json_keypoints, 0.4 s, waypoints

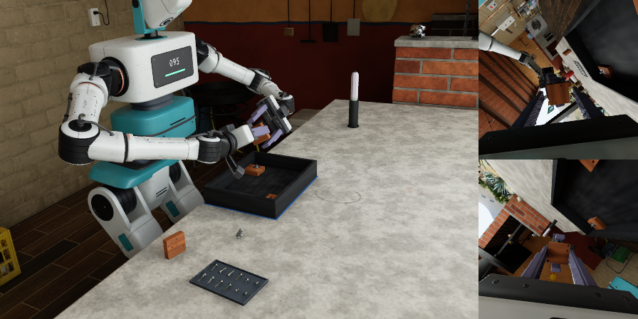R 432 -11 188, 0 98 -18, -87 -9 -49, 54. L 430 9 187, 12 -99 -5, 49 11 -87, 74. Base. Camera 1050 -1151 637, -48 80 -38, 87 49 -5
{"right": {"points": [431.8, -129.2, 208.9, 463.5, -7.8, 206.0, 399.7, -14.3, 169.7]}, "left": {"points": [414.9, 128.2, 193.5, 452.8, 14.4, 146.4, 407.0, 4.2, 227.7]}, "base": [0.0, 0.0, 0.000]}

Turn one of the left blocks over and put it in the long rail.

{"right": {"points": [430.8, -129.0, 208.9, 457.5, -8.1, 203.2, 403.7, -13.7, 172.6]}, "left": {"points": [414.1, 125.5, 193.6, 443.7, 9.9, 161.2, 414.5, 3.3, 213.0]}, "base": [0.0, -0.1, 0.000]}
